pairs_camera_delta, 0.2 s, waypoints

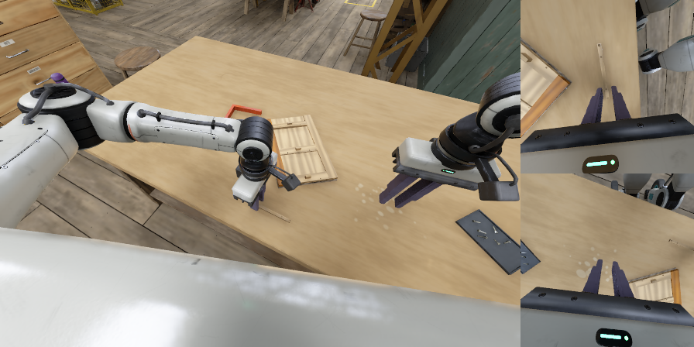R 310 61 439, 0 55 83, -95 -26 17, 23. L -9 82 542, 0 55 84, -47 74 -48, 22. Base. Camera 532, 0 -55 -84

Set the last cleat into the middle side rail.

R: position x=+0 y=+0 z=+0 | L: position x=-2 y=+5 z=+10 rotation rx=+0.0 ry=+0.1 rz=+0.1 | base forward=+0 left=+0 turn_left=+0.0
